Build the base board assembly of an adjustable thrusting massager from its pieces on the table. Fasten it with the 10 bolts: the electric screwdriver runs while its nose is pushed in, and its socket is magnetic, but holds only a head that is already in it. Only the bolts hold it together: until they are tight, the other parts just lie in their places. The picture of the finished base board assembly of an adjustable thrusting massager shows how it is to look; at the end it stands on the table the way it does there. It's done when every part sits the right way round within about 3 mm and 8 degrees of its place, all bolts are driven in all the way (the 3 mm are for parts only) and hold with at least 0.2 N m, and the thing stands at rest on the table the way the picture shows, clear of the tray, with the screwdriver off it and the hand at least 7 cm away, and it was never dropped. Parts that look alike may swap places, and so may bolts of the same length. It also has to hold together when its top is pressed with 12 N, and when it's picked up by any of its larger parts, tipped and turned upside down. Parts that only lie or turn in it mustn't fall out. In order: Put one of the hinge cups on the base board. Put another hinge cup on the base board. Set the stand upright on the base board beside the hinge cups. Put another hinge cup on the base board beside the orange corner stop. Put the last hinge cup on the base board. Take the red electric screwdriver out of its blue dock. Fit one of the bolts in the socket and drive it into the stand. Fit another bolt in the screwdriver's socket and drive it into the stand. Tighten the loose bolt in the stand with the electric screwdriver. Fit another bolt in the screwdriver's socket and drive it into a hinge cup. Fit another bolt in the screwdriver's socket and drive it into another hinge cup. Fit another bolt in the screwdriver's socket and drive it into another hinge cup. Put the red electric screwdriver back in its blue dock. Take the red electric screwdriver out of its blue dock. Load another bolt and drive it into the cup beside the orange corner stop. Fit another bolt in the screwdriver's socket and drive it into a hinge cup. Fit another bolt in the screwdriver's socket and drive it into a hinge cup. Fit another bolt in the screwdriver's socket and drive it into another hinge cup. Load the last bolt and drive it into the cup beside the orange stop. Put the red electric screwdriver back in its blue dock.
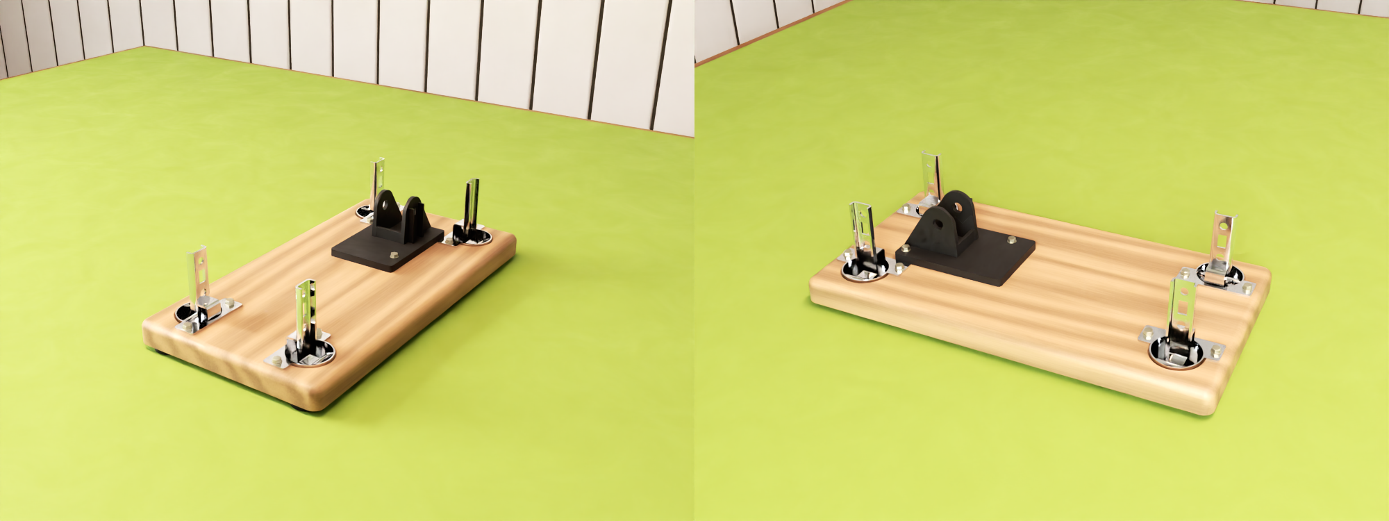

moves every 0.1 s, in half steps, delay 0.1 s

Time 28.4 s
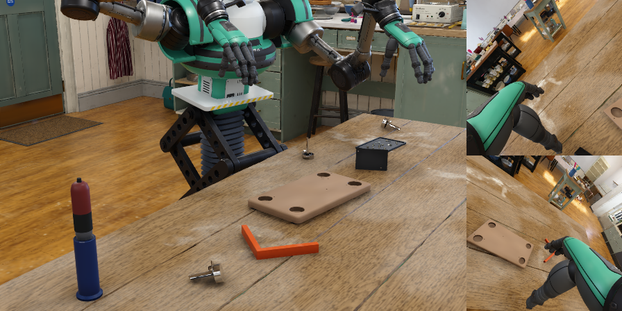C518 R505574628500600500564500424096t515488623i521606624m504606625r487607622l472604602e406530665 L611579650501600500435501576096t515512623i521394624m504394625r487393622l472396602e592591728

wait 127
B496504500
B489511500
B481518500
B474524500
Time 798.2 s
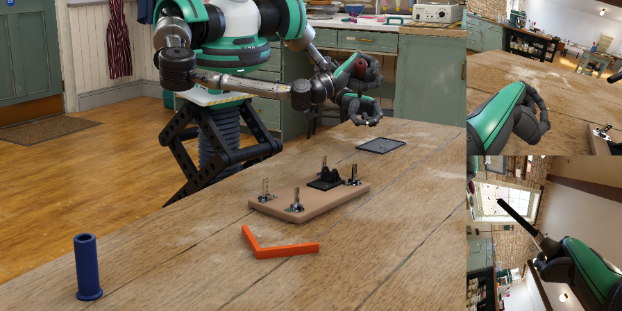C518 R598578632597516482524433570000t536562603i520536570m505535571r491531568l478529567e467573650 L598621681497558419402515514000t518460605i519446607m507456567r490459560l479460554e591610807

R498498501 Li500502499
L498498501
Rm500506483
hold
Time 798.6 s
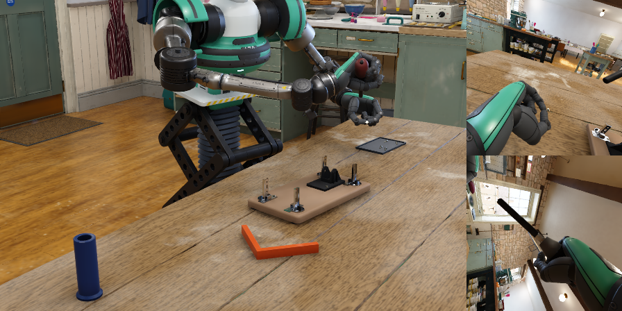C518 R598578632597516482524433570000t536562603i520536570m506535571r491531568l478529567e468574650 L598621681497558419402515514000t518460605i519447607m507456567r490459560l479460554e591610807

hold
hold
hold
hold
hold
Rm499506483
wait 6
R501506506499502503500 L498500501499498498500
R503520514498508508500 L498500501498494492500
R507536524496516514500 L498500501497490486500e489512493
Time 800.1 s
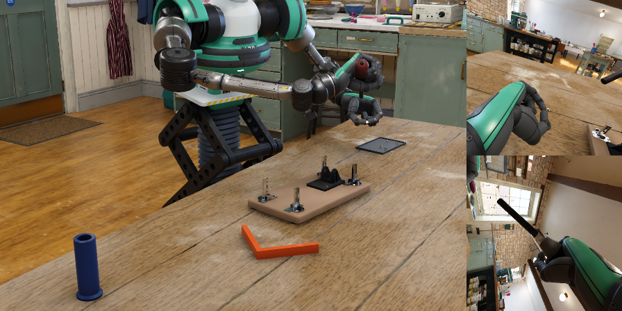C518 R598579632597517480526434570000t536562603i520536570m506535571r491531568l478529567e468574650 L598621681498558418402516513000t518460605i519447607m507456567r490459560l479460554e591610806

R510552534494522517500 L498498504495486482500
R512560541492520518500r499508478 L497498502495484482500
R515558547495514515500 L497500502497486486500
R513548543498508508500 L498500501498492492500
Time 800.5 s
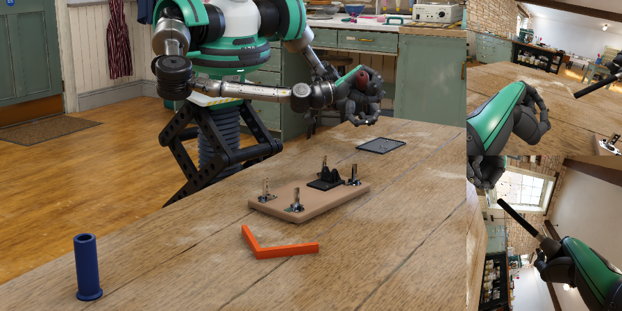C518 R600591639591526466542441569000t536562603i520536570m505535571r491531568l478529567e465579651 L598621681513554417404528503000t518460605i519447607m507456567r490459560l479460554e587614805

R509538536500504504500 Lt501498499
R507520524
R502508512
hold
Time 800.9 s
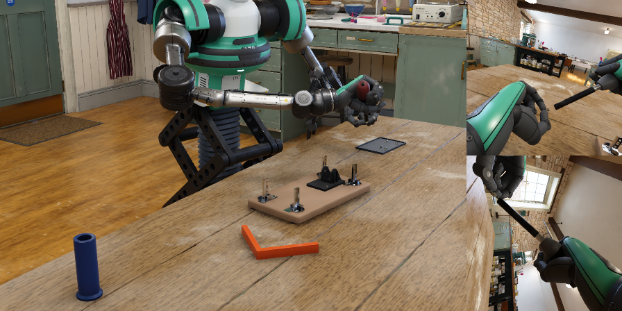C518 R602598645589528464546442568000t536562603i520536570m505535571r491531568l478529567e466587655 L598621681516554417405530501000t518460605i519447607m507456567r490459560l479460554e586615804

hold
hold
hold
hold
hold
Rl501510477
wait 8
Rl500509478
hold
L498500501499496503500t500497499i500502499r500500499l500500499
L497500499499492510500m500500499r500499498
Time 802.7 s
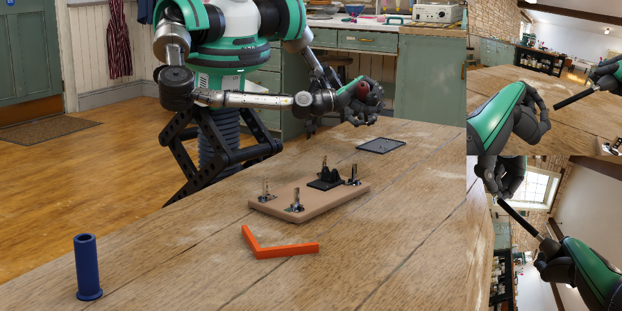C518 R602598645589528464546442568000t536562603i520536570m505535571r491531568l479529567e466587655 L598621681516554417405530501000t518460605i519447607m507456567r490459560l479460554e586615804

Ri500509488 L496500498496488518500
L496498498497484523500i500503498m500500498l500499499
Rm499506482 L496496498498482524500r500500499
L495494496498482524500
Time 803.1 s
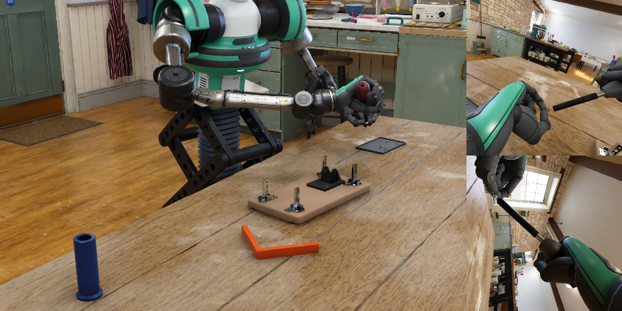C518 R602598645589528464546442568000t536562603i520536570m505535571r491531568l479529567e466587655 L597621681517554418402517490000t518459606i519447607m507456565r490458558l478459553e582618800

L495494496496486518500
L495496496497492511500m500499500e494506481
L497496495498496505500
L498496497
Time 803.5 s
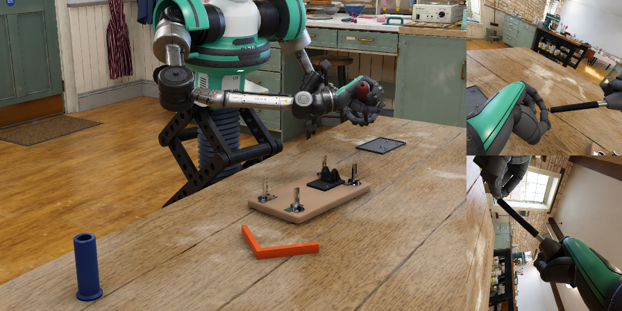C518 R602598645589528464546442568000t536562603i520536570m505535571r491531568l479529567e466587655 L597620680518554418402505482000t518459606i519447607m507455565r490458558l478459553e578621795

L498496497
hold
Rl500509478 L499498498502504495500
L500498500503512489500
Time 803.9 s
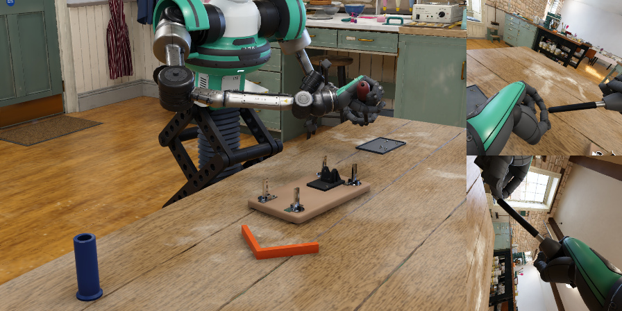C518 R602598645589528464546442568000t536562603i520536570m505535571r491531568l479529567e466587655 L596620679518555418402505482000t518459606i519447607m507455565r490458558l478459553e578621794

L500498500503518485500
Ri501510489 L501498502504520482500
L501498502502514476500
L500498500503504469500
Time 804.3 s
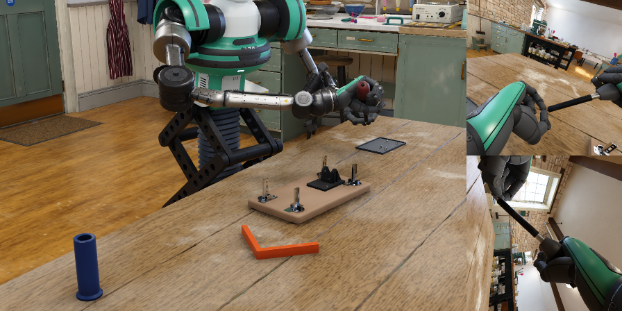C518 R602598645589528464546442568000t536562603i520536570m505535571r491531568l478529567e466587655 L597619679515555418402517494000t518459606i519447607m507455565r490458558l478459553e582619797

L500500500501496465500
Rm499506483 L499498498497490463500e495504491
L500498500498500480500
L502496499503514505500
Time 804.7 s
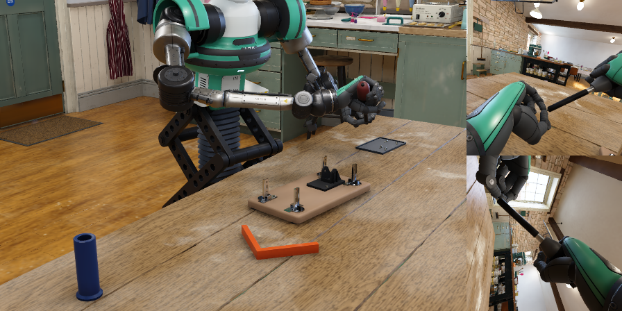C518 R602598645589528464546442568000t536562603i520536570m505535571r491531568l478529567e466587655 L597619679530549418409541491000t518459606i519447607m507455565r490458558l478459553e582618798

L503498501506524522500
L503498501507526528500
L503498501510524529500
L503496501510524529500
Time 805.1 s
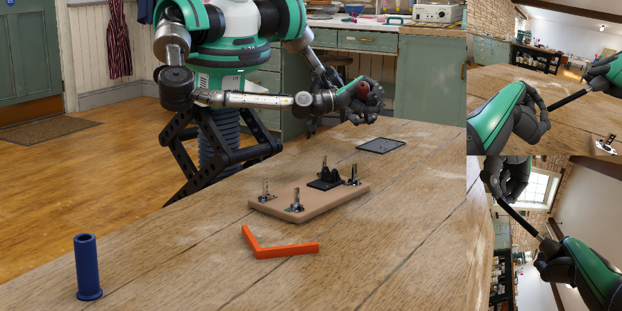C518 R602598645589528464546442568000t536562603i520536570m505535571r491531568l478529567e466587655 L597619679508556418404526508000t518459606i519447607m507455565r490458558l478459553e587615802

Ri500510489 L502496499508522526500
L502496499506520522500
L500496500502508508500
L498498501499492489500e493508492
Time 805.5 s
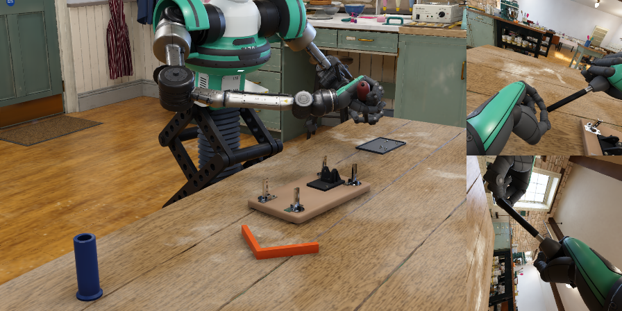C518 R602598645589528464546442568000t536562603i520536570m505535571r491531568l478529567e466587655 L597619679486560421403509523000t518459606i519447607m507455565r490458558l478459553e594609805

R498498501 L497498499494482478500t501497498
L497498499492478474500
L496498500492478477500i501503499
L496500500493480479500
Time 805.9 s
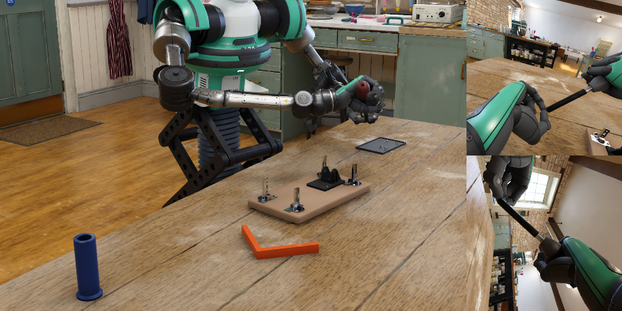C518 R602598645589528464546442567000t536562603i520536570m505535571r491531568l478529567e466587655 L597619679505557418403524510000t518460606i519447607m507455565r490458558l478459553e590612803

L497500499496488484500
Rm500506483
hold
hold
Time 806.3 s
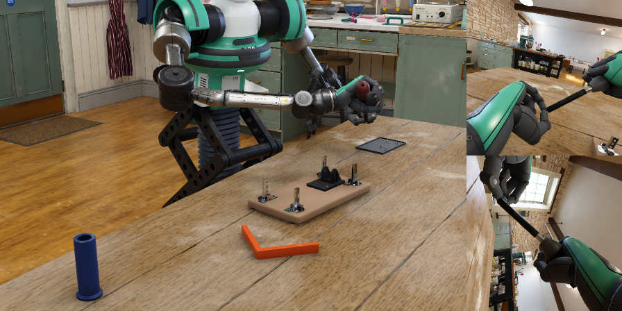C518 R602598645589528464546442568000t536562603i520536570m506535571r491531568l478529567e466587654 L597619678516554417405532503000t518460606i520447607m507455565r490458558l478459553e586616801

hold
Li500502499
Lt501497499
L501500502t501498499i500501499m500501501r500500501
L500502504m500501502l501501501
L501504506m500501503r500501502l501501502
L502504508t500499500m500500503r500501502
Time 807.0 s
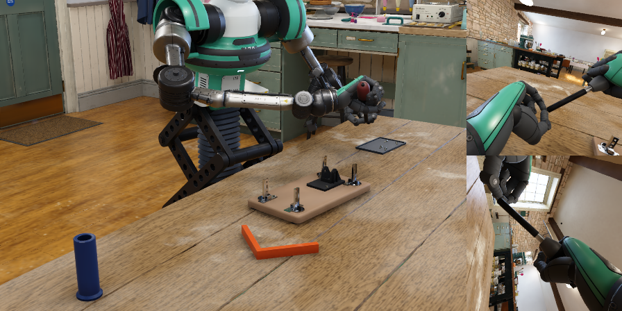C518 R602598646589528464546442568000t536562603i520536570m506535571r491531568l478529567e466587655 L597619679516554417405532503000t519460606i519447607m507456566r490458559l479459553e586616801

L503506510i500501500r500501502l500500502
L501508511m500500502r500500502
L501510511
L502506508r500500501l500501501
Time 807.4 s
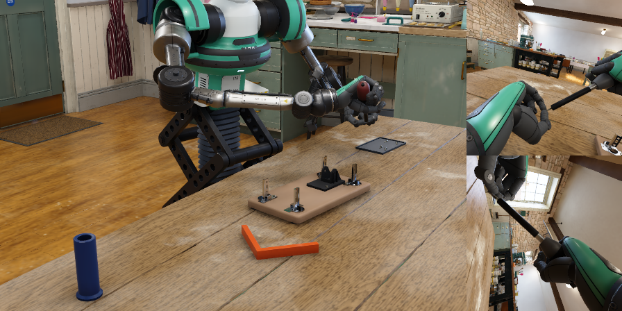C518 R602598645589528464546442568000t536562603i520536570m506535571r491531568l478529567e466587655 L598621681516554417405532503000t518459606i519447608m507456569r490459561l479460555e586615803

Ri501509488m499506483 L502504503t499500500m500500501
Lr500500501
L498498501r500500501
hold
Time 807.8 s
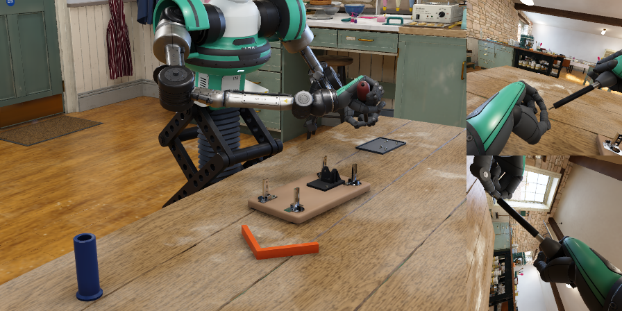C518 R602598645589528464546442568000t536562603i520536570m505535571r491531568l478529567e466587655 L598622681516554417405532503000t518459606i519447607m507456570r490459562l478461556e586615804

Ll501500501
Lm500500501
hold
hold
Ri500510489l501510478
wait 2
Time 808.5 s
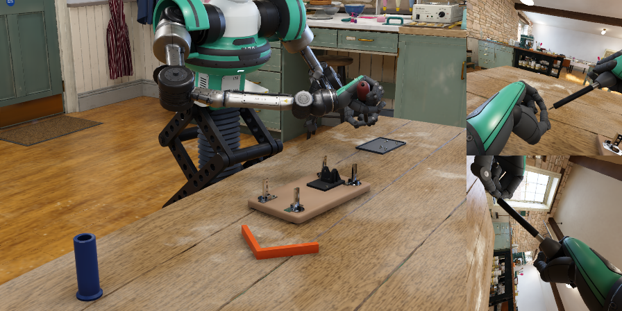C518 R602598645589528464546442568000t536562603i520536570m505535571r491531568l479529567e466587655 L598622682516554417405532503000t518459606i519447607m507456571r490459563l479461557e586615804

Rr500508478
hold
hold
Rl500509478
hold
Rr499508478
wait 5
Rl500509478
hold
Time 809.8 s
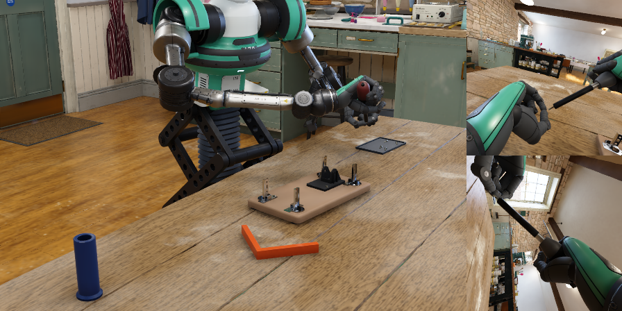C518 R602598645589528464546442568000t536562603i520536570m505535571r491531568l479529567e466587655 L598622682516554417405532503000t518459606i519447607m507456571r490459563l479461557e586615804

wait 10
Rr499508478
hold
hold
hold
hold
hold
hold
